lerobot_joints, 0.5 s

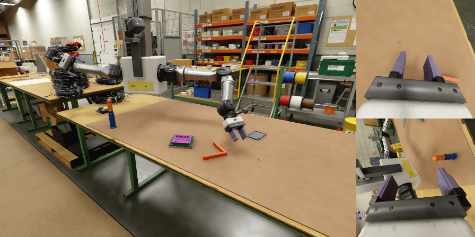R joints 123 78 -102 114 -21 78 7, 365 -280 425, -20 84 -50, 44 -38 -82, 92. L joints 69 90 -92 89 42 -37 -109, 463 733 104, 56 48 -67, 65 -76 1, 43. Torso joints 260. Base. Camera 1393 707 537, -89 -29 -35, -30 96 -2
{"right_j1.pos": 123.3, "right_j2.pos": 77.6, "right_j3.pos": -101.9, "right_j4.pos": 114.1, "right_j5.pos": -21.1, "right_j6.pos": 78.0, "right_j7.pos": 6.6, "right_grip.pos": 98, "left_j1.pos": 68.7, "left_j2.pos": 90.4, "left_j3.pos": -91.6, "left_j4.pos": 88.5, "left_j5.pos": 41.6, "left_j6.pos": -37.4, "left_j7.pos": -108.7, "left_grip.pos": 45, "t1.pos": 260.3, "forward.pos": 0.0, "left.pos": 0.0, "turn_left.pos": 0.0}

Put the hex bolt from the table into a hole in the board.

{"right_j1.pos": 123.0, "right_j2.pos": 77.9, "right_j3.pos": -102.1, "right_j4.pos": 114.5, "right_j5.pos": -21.4, "right_j6.pos": 77.8, "right_j7.pos": 6.2, "right_grip.pos": 98, "left_j1.pos": 65.3, "left_j2.pos": 81.2, "left_j3.pos": -98.4, "left_j4.pos": 61.9, "left_j5.pos": 37.9, "left_j6.pos": -13.9, "left_j7.pos": -106.5, "left_grip.pos": 42, "t1.pos": 264.8, "forward.pos": 0.0, "left.pos": 0.0, "turn_left.pos": 0.0}
